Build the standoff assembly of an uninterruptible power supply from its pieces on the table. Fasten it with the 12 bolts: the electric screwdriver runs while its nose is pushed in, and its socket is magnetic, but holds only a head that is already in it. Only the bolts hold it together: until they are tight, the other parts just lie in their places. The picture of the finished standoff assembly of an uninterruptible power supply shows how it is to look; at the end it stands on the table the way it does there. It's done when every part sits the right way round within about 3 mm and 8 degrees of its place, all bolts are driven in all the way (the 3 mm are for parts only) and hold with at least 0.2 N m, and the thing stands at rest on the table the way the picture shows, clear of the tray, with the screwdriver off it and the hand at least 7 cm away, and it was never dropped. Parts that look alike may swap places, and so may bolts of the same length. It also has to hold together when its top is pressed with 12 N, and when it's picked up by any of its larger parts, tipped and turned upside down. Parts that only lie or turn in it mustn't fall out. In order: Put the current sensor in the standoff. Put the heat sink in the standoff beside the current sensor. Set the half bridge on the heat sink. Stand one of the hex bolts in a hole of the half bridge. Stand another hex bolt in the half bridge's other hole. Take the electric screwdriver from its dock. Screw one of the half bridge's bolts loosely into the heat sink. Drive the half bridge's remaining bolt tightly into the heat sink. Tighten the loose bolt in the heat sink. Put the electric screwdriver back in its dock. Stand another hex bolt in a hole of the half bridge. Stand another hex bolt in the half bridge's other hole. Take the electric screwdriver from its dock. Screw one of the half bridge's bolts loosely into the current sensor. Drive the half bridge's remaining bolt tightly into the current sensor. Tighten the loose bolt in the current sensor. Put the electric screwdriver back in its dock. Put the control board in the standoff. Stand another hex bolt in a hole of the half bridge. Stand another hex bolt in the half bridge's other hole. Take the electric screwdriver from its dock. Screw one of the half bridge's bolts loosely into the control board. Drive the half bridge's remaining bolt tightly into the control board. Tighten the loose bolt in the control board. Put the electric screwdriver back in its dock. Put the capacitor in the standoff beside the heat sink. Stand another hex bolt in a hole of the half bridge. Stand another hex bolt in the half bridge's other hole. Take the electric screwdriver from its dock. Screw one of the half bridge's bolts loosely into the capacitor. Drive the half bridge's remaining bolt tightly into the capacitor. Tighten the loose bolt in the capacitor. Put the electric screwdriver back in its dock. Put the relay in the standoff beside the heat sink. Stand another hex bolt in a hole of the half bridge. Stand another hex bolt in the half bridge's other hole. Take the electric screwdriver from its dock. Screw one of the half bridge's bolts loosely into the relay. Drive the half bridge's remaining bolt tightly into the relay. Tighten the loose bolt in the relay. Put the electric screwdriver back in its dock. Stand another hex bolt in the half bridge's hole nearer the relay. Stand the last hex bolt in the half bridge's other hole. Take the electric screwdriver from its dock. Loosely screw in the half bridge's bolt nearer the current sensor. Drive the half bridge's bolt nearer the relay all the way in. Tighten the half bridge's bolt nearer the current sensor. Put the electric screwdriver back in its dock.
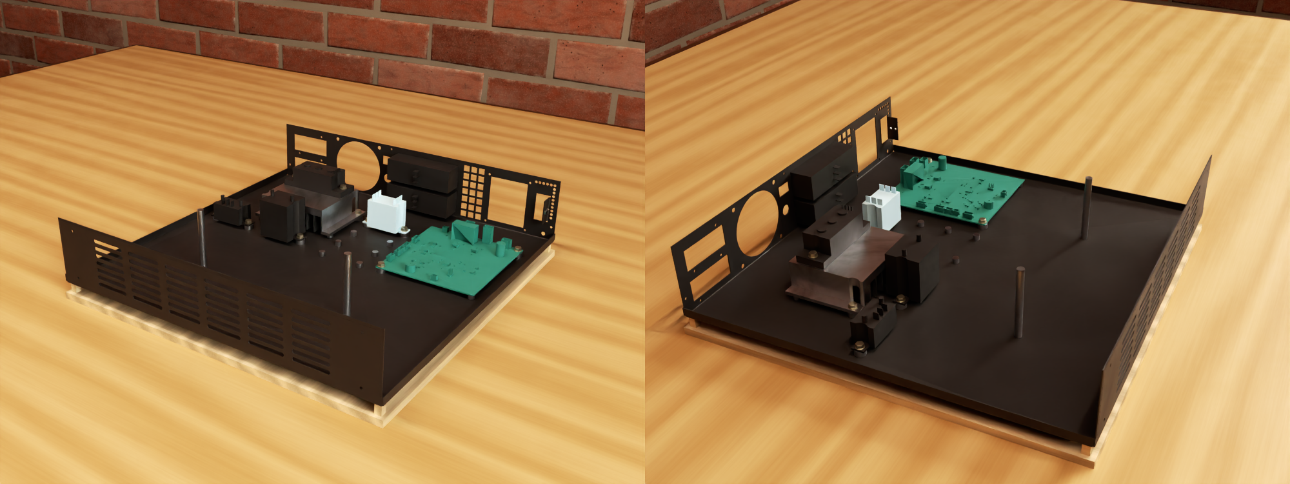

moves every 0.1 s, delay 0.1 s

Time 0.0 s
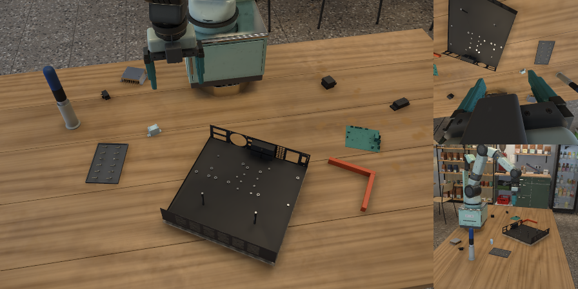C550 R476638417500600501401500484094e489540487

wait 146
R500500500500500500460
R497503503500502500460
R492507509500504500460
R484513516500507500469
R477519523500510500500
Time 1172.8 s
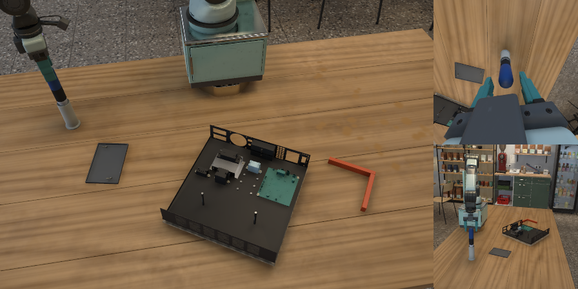C550 R379668464501600501459500591058e439558490

R522500470500507514500
R525515466499508516500
R525524466499508516460
R524528466498508516460
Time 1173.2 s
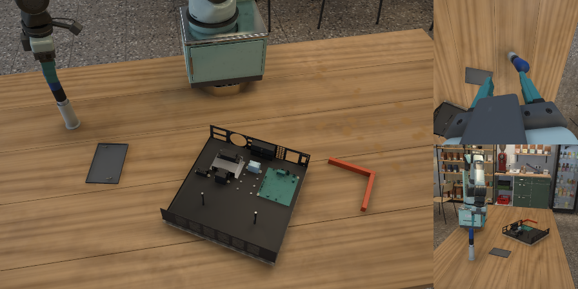C550 R387662453483599501467493594058e452552483

R523529468498507515460
R524531467498507515500
R523532468497507516469
R523532468497506516500
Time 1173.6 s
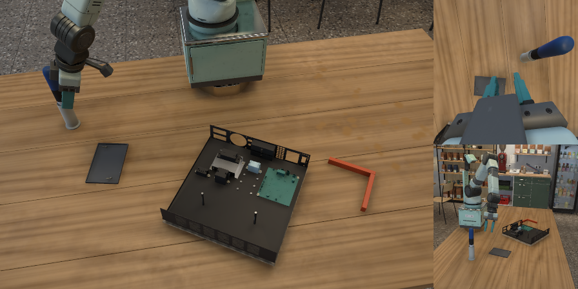C550 R397675438461592502480490598028e467558462

R523530468496506515500
R522530468496506515500
R522531470496505515500
R522534471496505514500
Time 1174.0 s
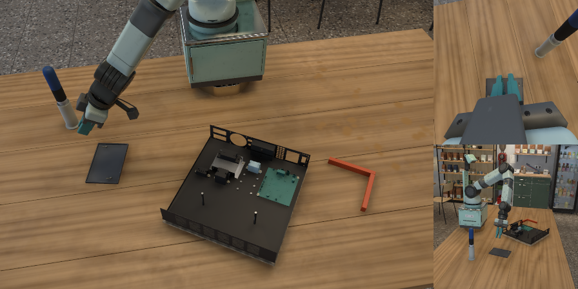C550 R407688424441580502492492599012e494580438

R520534473496505513500
R518533476496504512500
R515530481497502509500
R508522489498501505500
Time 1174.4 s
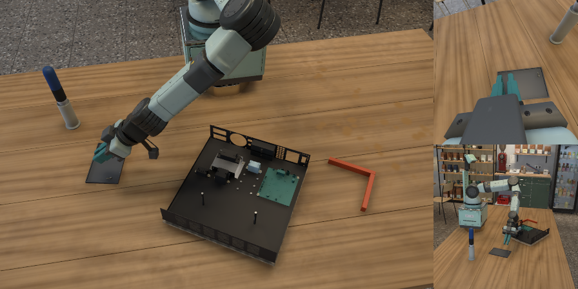C550 R416703412426567502501497600012e519611430

R505516495499501503500
R502508498
hold
hold
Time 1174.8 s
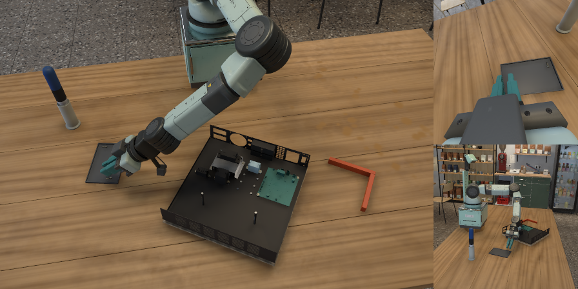C550 R418710409422563502502499600012e525624431

hold
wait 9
R500501500
hold
R500500500
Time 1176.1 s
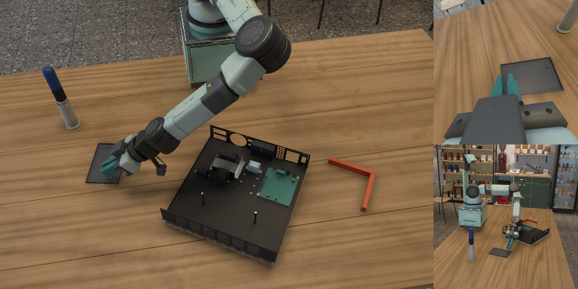C550 R418710409422563502502499600012e524624431

hold
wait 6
R500502500500498500500
R500504499500496500500
R500505499500496500500
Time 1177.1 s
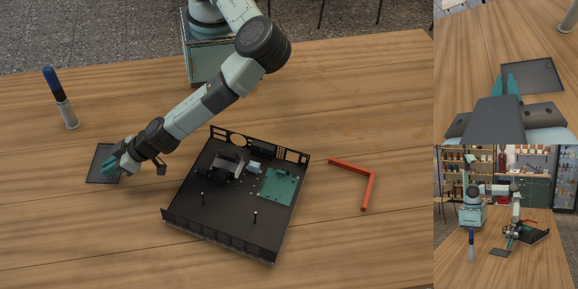C550 R418711409422563501500499600012e524624431

R500506500500496500500
R500506500500495500500
R500505500500495500500
R501505500500495500500
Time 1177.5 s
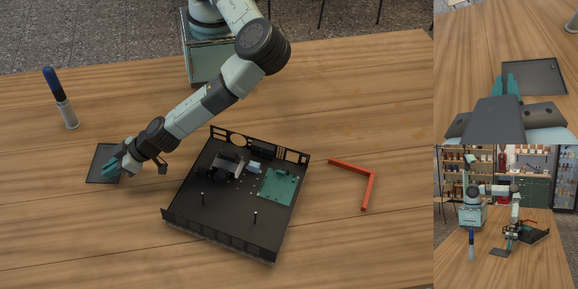C550 R418713409422563495493499600012e524625431

R501505501500496500500
R500505500500497500500
R500504499
R500504500
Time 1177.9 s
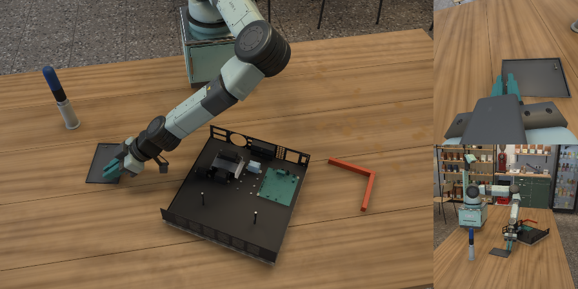C550 R418715409423563491488499599012e524626431

R500504500
R500503501
hold
R500500501
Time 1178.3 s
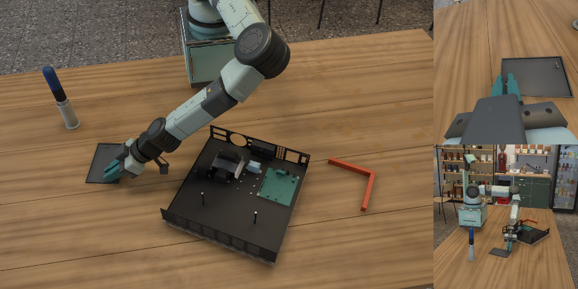C550 R418717409423563491488499599012e524628431

R500500501
R500502501
R500503500
R500504500
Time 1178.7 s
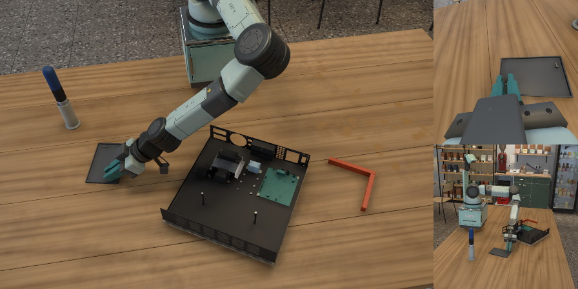C550 R418717410423563491488499599012e524628431

R500504500
hold
R500500500
hold
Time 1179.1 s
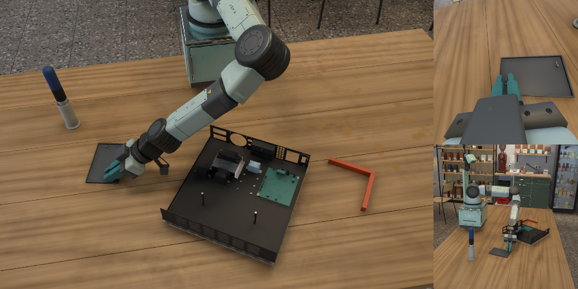C550 R418718410422563491488499599011e525629431

hold
hold
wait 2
R500500500500500500497
hold
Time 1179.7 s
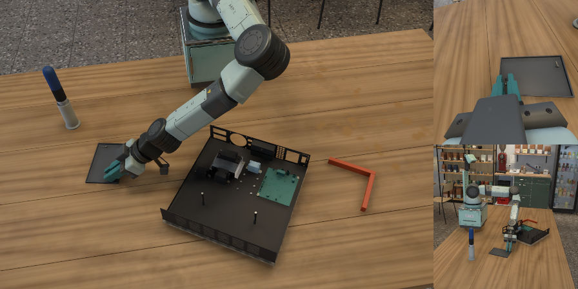C550 R418718410423563491488499599012e524629431

R500500500500500500497
hold
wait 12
R500499500
R500494500
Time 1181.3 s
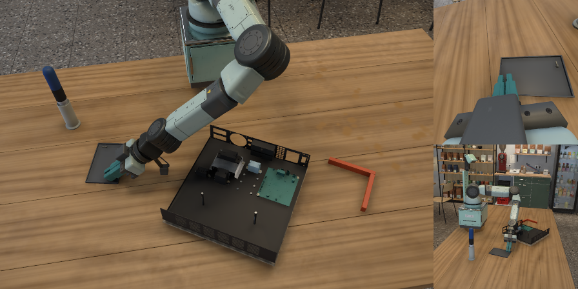C550 R418718410423563491488499599006e524629431

R502488500501499500500
R512480500508495499500
R524476500516490498500
R536483501523484498500
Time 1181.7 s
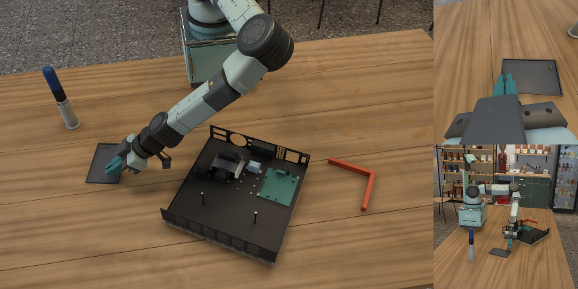C550 R422711410424564492482491598006e526623431

R545492502528479497500
R547496502529477497500
R547496502529477496500
R546496502529477495500
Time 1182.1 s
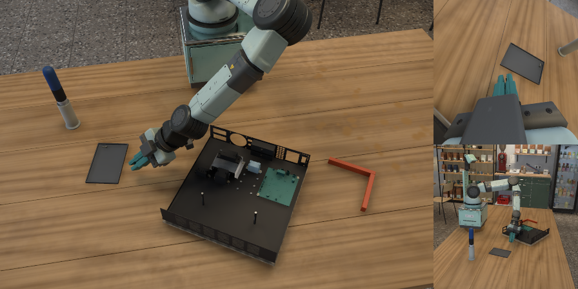C550 R441707410429570496453456576006e534610436

R548496502529476495500
R549496502528475494500
R548496502527475494500
R547496502526475493500
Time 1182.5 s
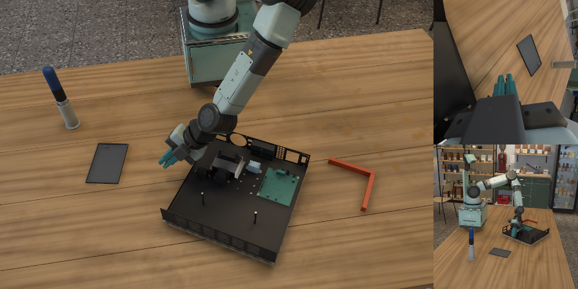C550 R462705411435576502428437529006e537596442

R548496502526474492500
R548496501526473492500
R547496501525473492500
R546496501524473491500
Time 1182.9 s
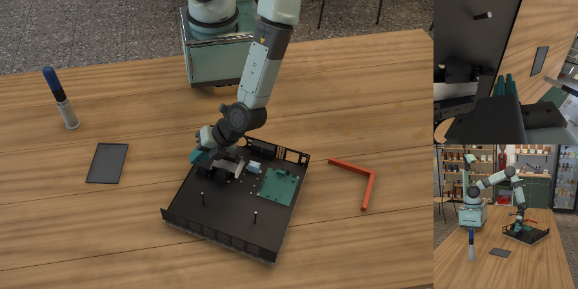C550 R483703412442581508421445473006e533586445

R547495501524473490500
R547494502523473490500
R547495502521472490500
R544497503519474490500
